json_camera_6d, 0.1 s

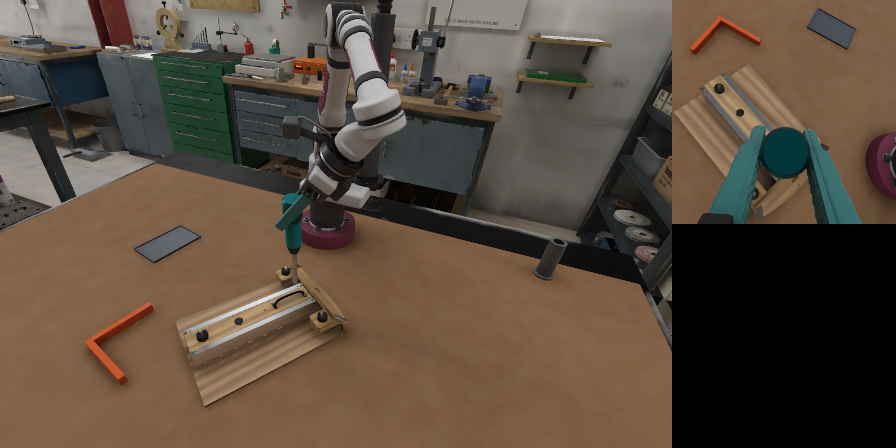R -85 -15 595, -58 52 63, 22 -64 74, 34. Camera 599, 4 -83 -55
{"arm": {"position": [-0.085, -0.015, 0.595], "rotation": [-0.782, -0.569, -0.255, 0.225, -0.639, 0.736], "gripper": 0.034}}

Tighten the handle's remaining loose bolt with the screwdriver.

{"arm": {"position": [-0.052, -0.002, 0.595], "rotation": [-0.742, -0.564, -0.361, 0.180, -0.687, 0.704], "gripper": 0.025}}
